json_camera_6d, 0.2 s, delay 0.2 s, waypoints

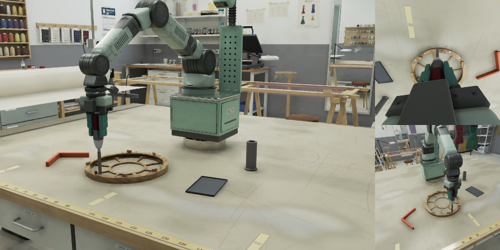R -299 24 1246, 0 98 21, -94 -7 34, 32. Camera 465, 0 -98 -22
{"arm": {"position": [-0.299, 0.024, 1.246], "rotation": [-0.345, 0.202, -0.916, -0.938, -0.074, 0.337], "gripper": 0.032}}

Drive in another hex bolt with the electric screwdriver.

{"arm": {"position": [-0.299, 0.026, 1.248], "rotation": [-0.346, 0.201, -0.917, -0.938, -0.082, 0.336], "gripper": 0.000}}
